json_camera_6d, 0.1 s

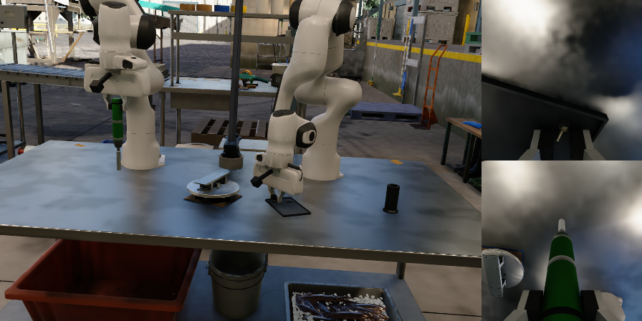R -359 -159 1377, -4 96 28, -94 -13 31, 30. L 116 121 1562, -7 97 24, -64 -23 73, 13. Camera 1309, 4 -96 -27
{"right": {"position": [-0.359, -0.159, 1.377], "rotation": [-0.331, 0.246, -0.911, -0.943, -0.129, 0.308], "gripper": 0.030}, "left": {"position": [0.116, 0.121, 1.562], "rotation": [-0.764, 0.106, -0.637, -0.642, -0.226, 0.733], "gripper": 0.013}}

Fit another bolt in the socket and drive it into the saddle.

{"right": {"position": [-0.359, -0.159, 1.377], "rotation": [-0.332, 0.246, -0.911, -0.942, -0.129, 0.308], "gripper": 0.000}, "left": {"position": [0.119, 0.122, 1.565], "rotation": [-0.763, 0.105, -0.637, -0.643, -0.226, 0.732], "gripper": 0.013}}
